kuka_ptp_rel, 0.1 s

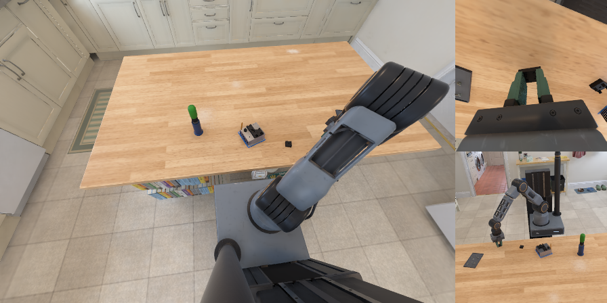R joints 51 32 104 0 43 -79, 351 -359 51, 2 -1 -100, -46 89 -1, 20. Torso joints 405. Base. Camera 4 159 654, 47 -5 -88, -11 -99 0

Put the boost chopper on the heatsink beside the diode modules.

PTP_REL {A1 -1.60, A2 -3.01, A3 1.91, A4 0.19, A5 0.33, A6 7.10}
GRIP(0.2)
